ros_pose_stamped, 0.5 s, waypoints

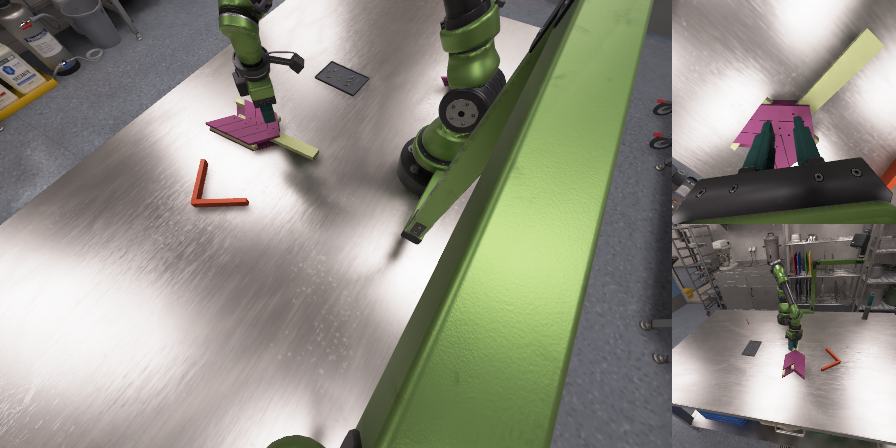R 420 112 840, 14 -11 -98, -76 62 -18, 28. Camera 11 450 1282, 21 -34 -92, -85 -52 0
pose: {position: {x: 0.4202, y: 0.1116, z: 0.8399}, orientation: {x: -0.427, y: 0.900, z: -0.081, w: 0.042}}
gripper: {position: 0.0281}

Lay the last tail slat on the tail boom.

pose: {position: {x: 0.3657, y: -0.0666, z: 0.8617}, orientation: {x: -0.390, y: 0.919, z: -0.059, w: 0.023}}
gripper: {position: 0.0381}
